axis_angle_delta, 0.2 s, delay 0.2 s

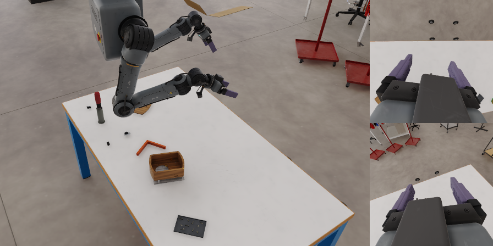R 475 -289 1291, 87 -7 -49, -5 -100 5, 94. L 579 165 1284, 49 -8 -87, -2 -100 8, 94. Base. Camera -298 -1534 2277, 30 71 -64, 93 -37 3

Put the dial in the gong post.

right position: -1.2 -6.5 0.5; rotation: 0.52 -0.30 -0.80 12.3; gripper: 7.3
left position: 0.0 0.0 0.0
base: 0.0 0.0 0.0
